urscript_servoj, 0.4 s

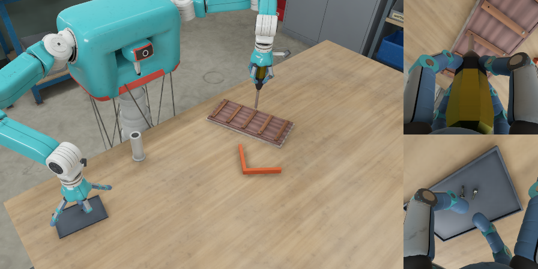R joints 54 80 -61 97 -92 76 -154, 450 -450 28, 0 0 -100, 100 5 0, 11, tips 0 -12 111, 94 0 110, 0 12 111, -96 0 109. L joints 84 70 -68 102 -82 92 56, 474 297 177, 0 0 -100, 100 8 0, 26, tips 0 21 120, 21 0 121, 0 -19 120, -19 0 120. Torso joints 360. Base. Camera 1157 -585 903, -55 48 -68, 66 75 0
servoj([0.9421, 1.4021, -1.0734, 1.6931, -1.6130, 1.3258, -2.6930]) # right
rq_move(233) # right
set_thumb([0.000, -0.012, 0.111]) # right
set_index([0.094, 0.000, 0.110]) # right
set_middle([0.000, 0.012, 0.111]) # right
set_ring([-0.096, 0.000, 0.109]) # right
servoj([1.4656, 1.2168, -1.1929, 1.7835, -1.4240, 1.6070, 0.9741]) # left
rq_move(201) # left
set_thumb([0.000, 0.021, 0.120]) # left
set_index([0.021, 0.000, 0.121]) # left
set_middle([0.000, -0.019, 0.120]) # left
set_ring([-0.019, 0.000, 0.120]) # left
set_torso([0.360])
set_base([0.000, 0.000, 0.0000])

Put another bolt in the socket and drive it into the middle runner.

set_index([0.097, 0.000, 0.107]) # right
set_ring([-0.096, 0.000, 0.108]) # right
servoj([1.4630, 1.2181, -1.1935, 1.7844, -1.4271, 1.6043, 0.9734]) # left
rq_move(232) # left
set_thumb([0.000, -0.004, 0.104]) # left
set_index([-0.016, 0.005, 0.092]) # left
set_middle([-0.001, 0.014, 0.094]) # left
set_ring([0.017, 0.005, 0.091]) # left
